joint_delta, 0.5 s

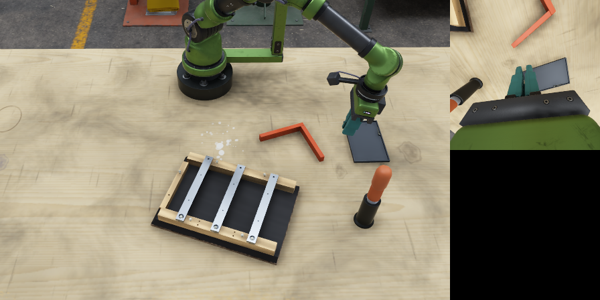R joints -42 41 18 77 -41 87 -45, 298 372 109, -2 -16 -99, -99 14 0, 8. Camera 1101 52 983, -64 1 -77, 1 100 0

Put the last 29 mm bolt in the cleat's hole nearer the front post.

R401605518383508443590501
